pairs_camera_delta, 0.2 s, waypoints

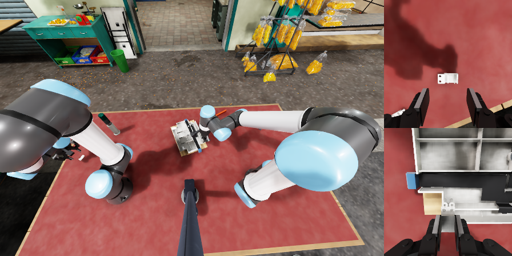R 82 70 891, 1 55 83, -37 -77 52, 17. L -764 167 828, 0 55 84, -44 75 -49, 50. Camera 852, 0 -56 -83

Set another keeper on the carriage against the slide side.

R: position x=+0 y=+1 z=+1 grip=-17 | L: position x=+0 y=+0 z=+0
